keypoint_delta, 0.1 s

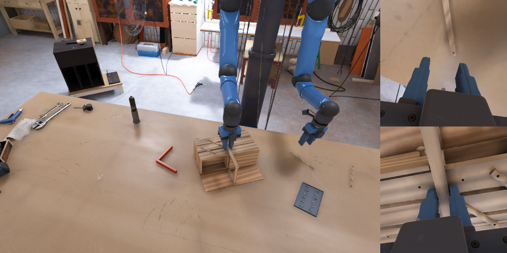R 172 812 764, 0 100 1, -97 0 -24, 19. L 584 847 823, -13 99 6, -96 -12 -24, 40. Base. Camera 948, -1 67 75, 100 1 0

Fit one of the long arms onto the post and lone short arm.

R500499500511499503490499498 L499501500502500499502499499 B500500500
